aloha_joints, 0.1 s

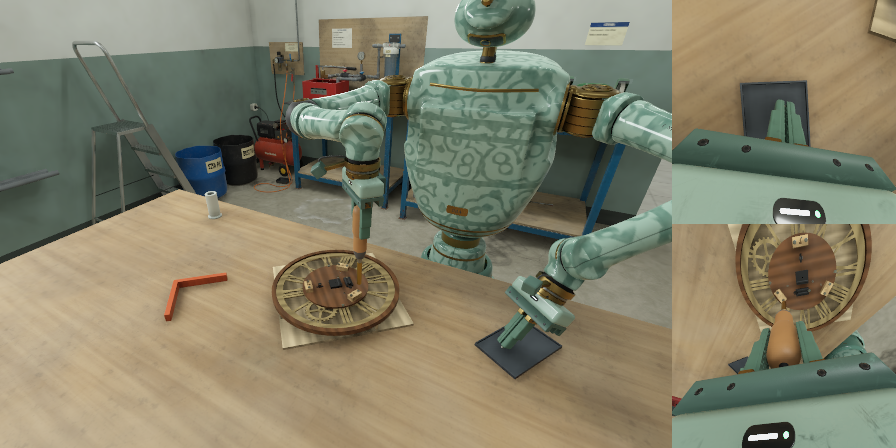R joints 95 29 -81 92 127 -120 -33, 522 -124 211, 0 0 -100, -67 -74 0, 34. L joints 93 52 -121 109 -135 36 23, 495 196 27, 35 -35 -87, -71 -71 0, 2. Torso joints 286. Base. Camera 1099 160 578, -75 -45 -49, -51 86 -1
[1.631, 0.905, -2.114, 1.907, -2.349, 0.622, 0.394, 0.02, 1.653, 0.500, -1.406, 1.613, 2.219, -2.097, -0.582, 0.31, 0.286, 0.000, 0.000, 0.000]

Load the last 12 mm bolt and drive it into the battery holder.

[1.467, 1.007, -1.992, 1.927, -2.562, 0.463, 0.534, 0.00, 1.655, 0.500, -1.406, 1.614, 2.222, -2.098, -0.580, 0.22, 0.286, 0.000, 0.000, 0.000]
